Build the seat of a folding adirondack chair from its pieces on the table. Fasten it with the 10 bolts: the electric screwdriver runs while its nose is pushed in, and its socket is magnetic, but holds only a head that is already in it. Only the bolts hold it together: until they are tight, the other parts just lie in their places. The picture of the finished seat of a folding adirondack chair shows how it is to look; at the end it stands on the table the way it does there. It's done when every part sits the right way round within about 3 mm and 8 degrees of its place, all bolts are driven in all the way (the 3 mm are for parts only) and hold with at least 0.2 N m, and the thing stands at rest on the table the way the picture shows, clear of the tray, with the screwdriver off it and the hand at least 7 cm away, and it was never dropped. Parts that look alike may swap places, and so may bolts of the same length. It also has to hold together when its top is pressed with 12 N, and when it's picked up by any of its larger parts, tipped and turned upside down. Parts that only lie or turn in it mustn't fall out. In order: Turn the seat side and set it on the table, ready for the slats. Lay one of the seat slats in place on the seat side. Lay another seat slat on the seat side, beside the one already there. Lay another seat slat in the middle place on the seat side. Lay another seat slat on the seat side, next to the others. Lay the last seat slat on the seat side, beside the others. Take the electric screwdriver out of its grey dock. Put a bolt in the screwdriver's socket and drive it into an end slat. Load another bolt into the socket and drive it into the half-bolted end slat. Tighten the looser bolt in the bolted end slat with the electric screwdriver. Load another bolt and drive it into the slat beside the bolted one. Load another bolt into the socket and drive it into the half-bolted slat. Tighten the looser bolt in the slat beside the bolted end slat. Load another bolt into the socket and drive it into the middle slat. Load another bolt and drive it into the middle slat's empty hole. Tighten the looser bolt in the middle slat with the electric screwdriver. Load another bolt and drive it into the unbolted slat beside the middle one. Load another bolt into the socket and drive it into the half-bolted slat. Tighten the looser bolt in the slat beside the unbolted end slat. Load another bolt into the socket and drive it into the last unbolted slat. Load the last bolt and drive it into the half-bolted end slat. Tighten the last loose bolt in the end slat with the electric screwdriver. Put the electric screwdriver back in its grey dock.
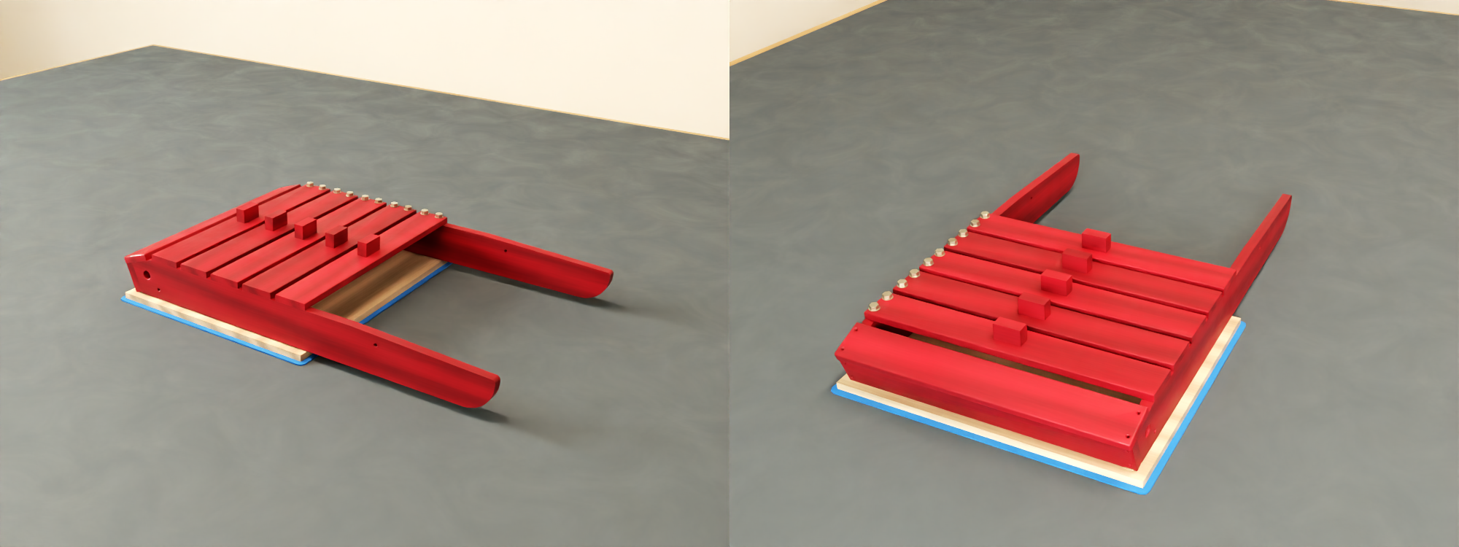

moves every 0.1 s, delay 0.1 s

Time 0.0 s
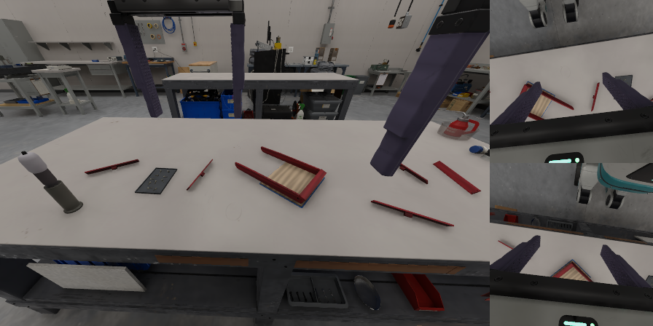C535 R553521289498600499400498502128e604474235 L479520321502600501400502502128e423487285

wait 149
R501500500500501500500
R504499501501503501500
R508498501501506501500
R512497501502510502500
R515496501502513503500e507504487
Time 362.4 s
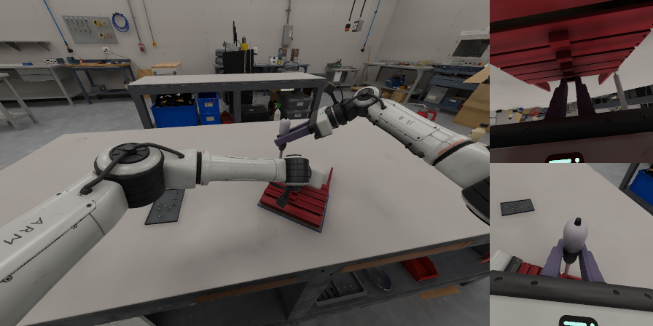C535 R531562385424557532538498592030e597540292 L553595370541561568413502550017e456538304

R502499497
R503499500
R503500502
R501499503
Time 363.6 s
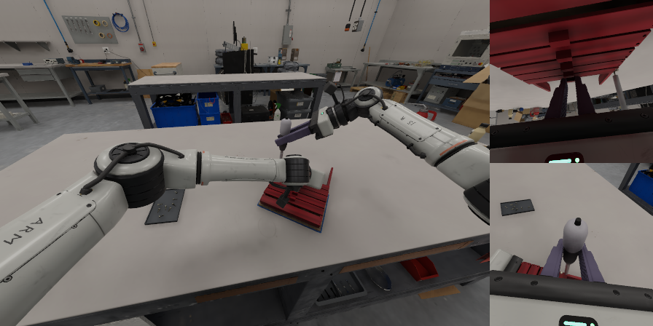C535 R531562385424556532538498592030e597541292 L553595370541561568414502550017e456538304

hold
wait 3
R500500500
R500501500
R500503500
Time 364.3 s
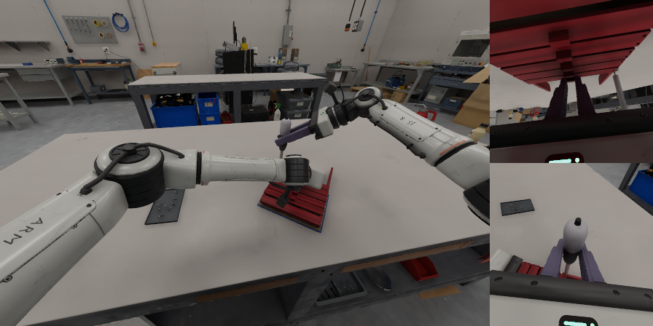C535 R531562385424556532538498592030e597541292 L553595370541561568414502550017e456538304

R500504500
hold
R500502501
R500502500
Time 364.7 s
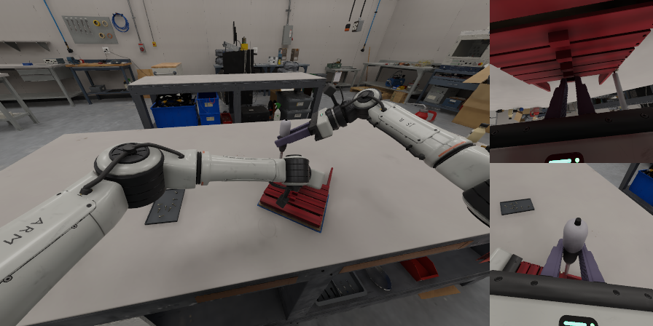C535 R531563385424556532538498592030e597541292 L553595370541561568414502550017e456538304

R499502499
R500502499
R501502500
hold
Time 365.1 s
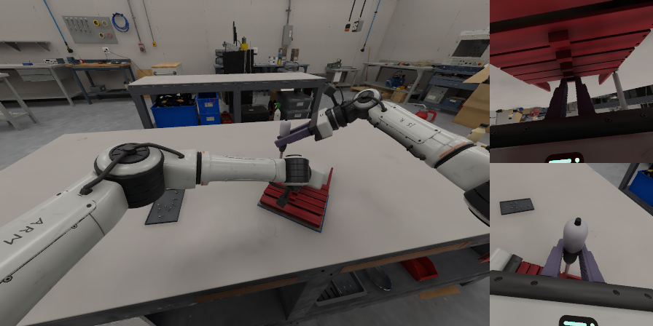C535 R531563385424556533538498592030e598541292 L553595370541561568414502550017e456538304

R500502501
hold
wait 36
R500502500
R501502498
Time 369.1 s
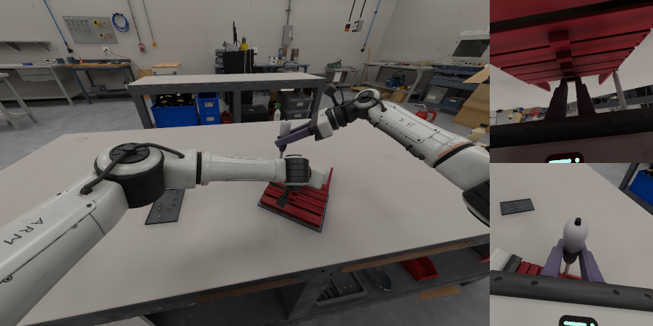C535 R531563385424556532538498592030e597541292 L553595370541561568414502550017e456538304

R500502498
R498502499
R498502500
R498502502
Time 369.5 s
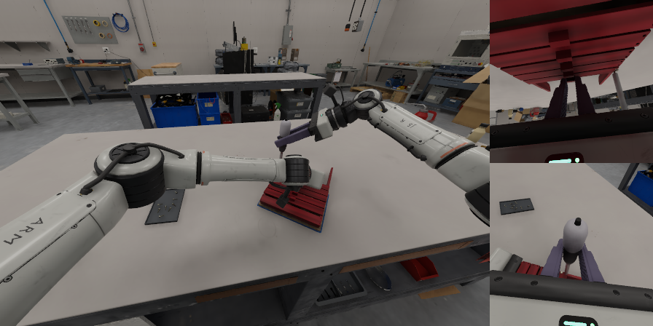C535 R531563385424556533538497592030e598542292 L553595370541561568414502550017e456538304

R500502503
R501502503
R502502502
R501502500
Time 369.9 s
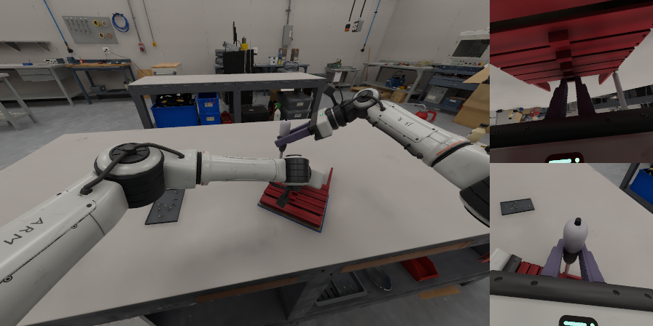C535 R531563386424556532538499592030e597541293 L553595370541561568414502550017e456538304

R500504499
R499507500
R499509500
hold
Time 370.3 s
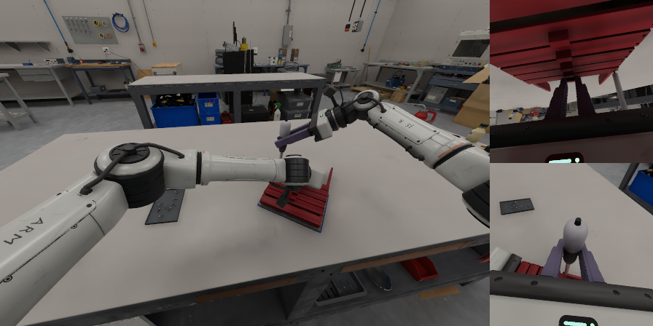C535 R531564385424556533538498592030e598542292 L553595370541561568414502550017e456538304

hold
L501501499
hold
hold
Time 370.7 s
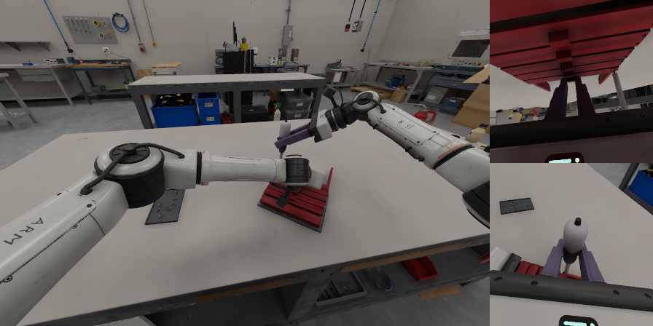C535 R531564385424556533538498592030e598542292 L553595370541561568414502550017e456538304

hold
hold
R500507501
hold
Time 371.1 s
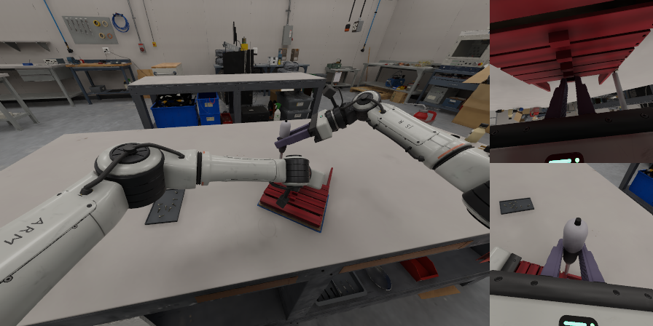C535 R531564385424556533538498592030e598542292 L553595370541561568414502550017e456538304

hold
hold
hold
hold
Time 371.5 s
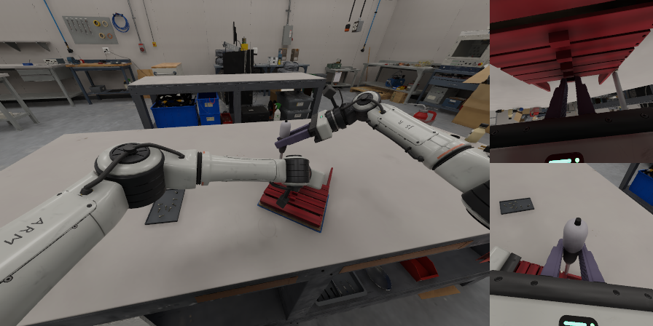C535 R531565385424556533538498592030e598542292 L553595370541561568413502550017e456538304

hold
hold
hold
hold
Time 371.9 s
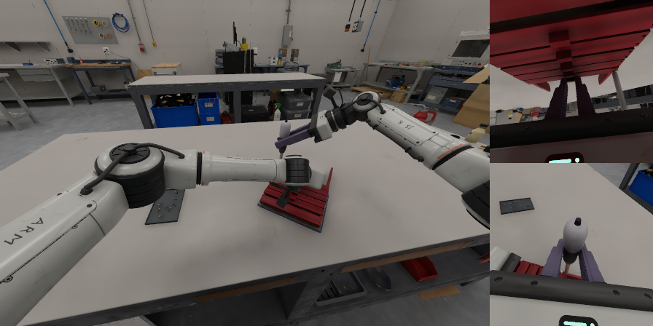C535 R531565385424556533538498592030e598542292 L553595370541561568413502550017e456538304

hold
hold
R499507500
hold
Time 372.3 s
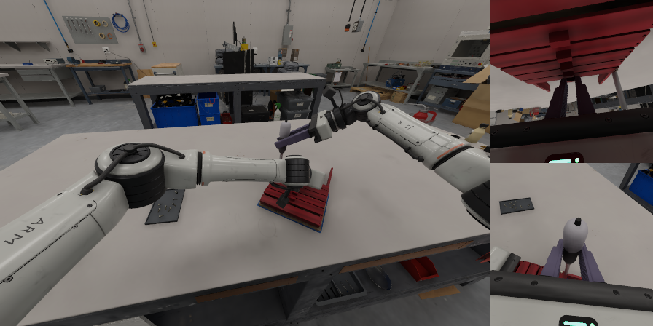C535 R531565385424556533538498592030e598542292 L553595370540561568413502550017e456538304

hold
R500506501
hold
hold
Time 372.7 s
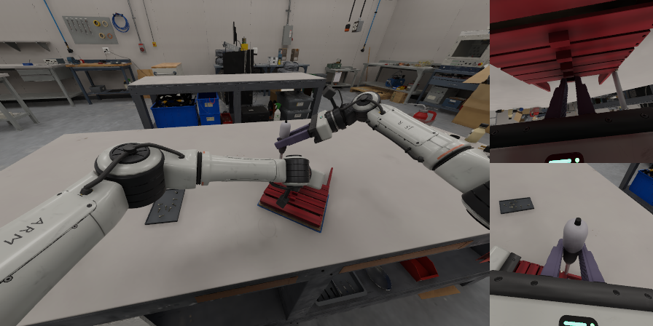C535 R531565385424556533538498592030e598542292 L553595370541561568413502550017e456538304

hold
hold
R500506500
hold
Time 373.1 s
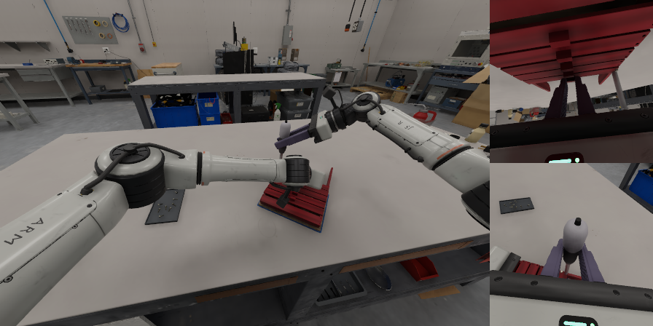C535 R531565385424556533538498592030e598542292 L553595370540561568413502550017e456538304

R500507501
hold
hold
hold
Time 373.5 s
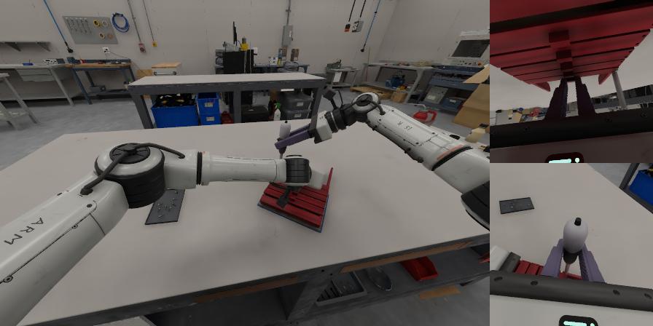C535 R531565385424556533538498592030e598543292 L553595370541561568413502550017e456538304

hold
hold
hold
hold
